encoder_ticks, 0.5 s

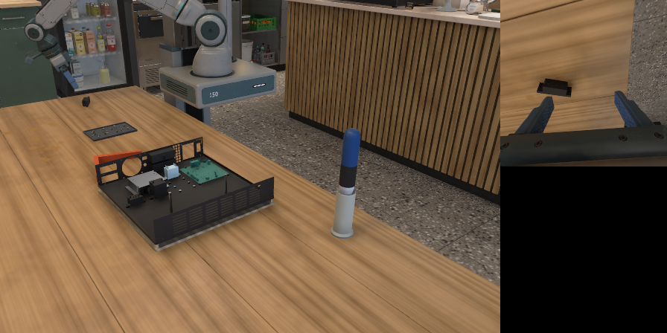R joints 125 56 -7 74 -7 71 -28, -320 -402 839, 6 40 -92, -99 14 0, 89. Torso joints 505. Base. Camera 1469 -868 1304, -72 54 -43, 59 80 0
3467,2683,1972,2892,1968,2855,1729,89,505,0,0,2048

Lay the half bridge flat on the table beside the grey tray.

3441,2893,1942,2608,2035,3240,1897,67,505,0,0,2048
